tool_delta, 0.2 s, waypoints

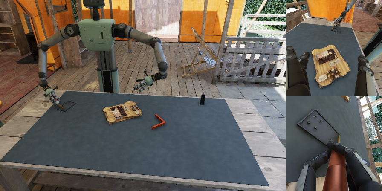R -819 934 1444, 64 54 -55, 4 -74 -68, 25, tips 0 -14 143, 23 -9 143, 0 30 147, -23 -2 145. L -56 716 1364, -91 42 7, 7 0 100, 126, tips 0 76 145, 23 -102 130, 0 -74 147, -23 -102 129. Base. Camera 987, 0 52 86, 100 0 0

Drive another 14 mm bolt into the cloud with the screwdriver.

R508515489506496495485t500523488i500501500m500467488r500497498 L500500500500500500500t500500500i500499498 B500500500
